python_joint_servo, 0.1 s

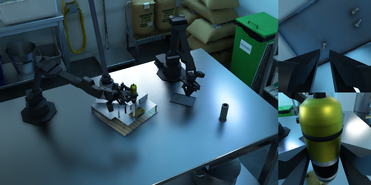R joints 39 23 79 75 46 92, 436 14 250, 6 94 -33, 100 -6 -1, 34. L joints 10 0 129 0 51 111, 349 421 36, 1 0 -100, -98 -19 -1, 13. Camera 1635 -504 1308, -71 32 -63, 42 91 -1
right.servo_j([0.677, 0.407, 1.373, 1.305, 0.810, 1.607])
right.gripper.move(0.034)
left.servo_j([0.169, -0.003, 2.252, -0.004, 0.888, 1.930])
left.gripper.move(0.013)

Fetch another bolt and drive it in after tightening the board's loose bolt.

right.servo_j([0.677, 0.407, 1.378, 1.310, 0.810, 1.594])
right.gripper.move(0.029)
left.servo_j([0.170, 0.015, 2.257, -0.004, 0.870, 1.937])
left.gripper.move(0.012)
